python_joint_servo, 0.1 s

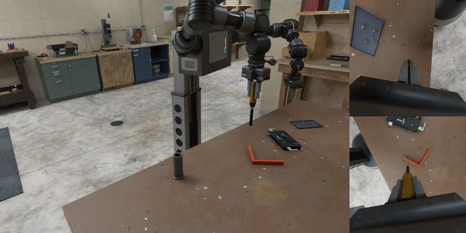R joints 122 42 -121 112 -74 18 83, 491 -320 298, 0 0 -100, 96 -28 0, 28. L joints 98 35 -124 102 -59 1 -147, 510 287 117, 1 -1 -100, -85 53 -1, 3. Torso joints 764. Base. Camera 857 -1283 624, -60 70 -39, 77 63 -5
right.servo_j([2.126, 0.730, -2.111, 1.951, -1.285, 0.323, 1.444])
right.gripper.move(0.028)
left.servo_j([1.718, 0.615, -2.172, 1.785, -1.032, 0.012, -2.567])
left.gripper.move(0.003)
torso.move(0.764)
base.move(0.000, 0.000, 0.000)

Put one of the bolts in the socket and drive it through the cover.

right.servo_j([2.137, 0.720, -2.101, 1.955, -1.292, 0.337, 1.456])
right.gripper.move(0.000)
left.servo_j([1.727, 0.673, -2.124, 1.841, -0.994, 0.029, -2.515])
left.gripper.move(0.000)
